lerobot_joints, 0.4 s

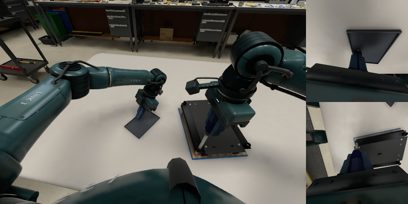R joints 83 37 -70 125 -85 106 -18, 341 -118 953, -1 -1 -100, 97 26 -1, 29. L joints 82 14 -105 64 -87 101 5, 474 148 778, -35 36 -87, -72 -70 0, 2. Torso joints 326. Base. Head 10 45. Camera 110 14 1256, 70 12 -71, 17 -98 0
{"right_j1.pos": 83.1, "right_j2.pos": 37.4, "right_j3.pos": -70.2, "right_j4.pos": 124.6, "right_j5.pos": -85.1, "right_j6.pos": 106.2, "right_j7.pos": -18.1, "right_grip.pos": 26, "left_j1.pos": 82.1, "left_j2.pos": 13.6, "left_j3.pos": -105.0, "left_j4.pos": 64.0, "left_j5.pos": -86.9, "left_j6.pos": 101.4, "left_j7.pos": 5.2, "left_grip.pos": 2, "t1.pos": 325.8, "forward.pos": 0.0, "left.pos": 0.0, "turn_left.pos": 0.0, "pan.pos": 10.0, "tilt.pos": 45.0}

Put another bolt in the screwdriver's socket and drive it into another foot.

{"right_j1.pos": 85.6, "right_j2.pos": 37.5, "right_j3.pos": -70.9, "right_j4.pos": 124.2, "right_j5.pos": -83.1, "right_j6.pos": 105.8, "right_j7.pos": -18.0, "right_grip.pos": 0, "left_j1.pos": 82.5, "left_j2.pos": 13.8, "left_j3.pos": -104.9, "left_j4.pos": 64.5, "left_j5.pos": -86.7, "left_j6.pos": 101.8, "left_j7.pos": 5.4, "left_grip.pos": 0, "t1.pos": 321.5, "forward.pos": 0.0, "left.pos": 0.0, "turn_left.pos": 0.0, "pan.pos": 10.0, "tilt.pos": 45.0}
